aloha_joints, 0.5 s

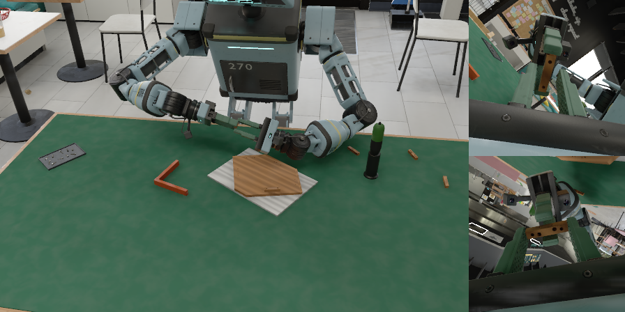R joints 91 43 -67 108 118 -40 84, 487 -12 936, 1 95 -31, -71 -22 -67, 51. L joints 68 33 -53 96 -20 46 -58, 487 7 930, -1 -95 31, -71 22 67, 27. Torso joints 356. Base. Camera 1770 258 1752, -79 -17 -59, -18 98 -4
[1.179, 0.582, -0.934, 1.670, -0.347, 0.799, -1.008, 0.24, 1.588, 0.747, -1.165, 1.891, 2.057, -0.697, 1.474, 0.46, 0.356, 0.000, 0.000, 0.000]

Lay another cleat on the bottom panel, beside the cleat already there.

[1.174, 0.585, -0.931, 1.679, -0.348, 0.788, -1.011, 0.00, 1.591, 0.747, -1.167, 1.892, 2.054, -0.698, 1.477, 0.36, 0.356, 0.000, 0.000, 0.000]
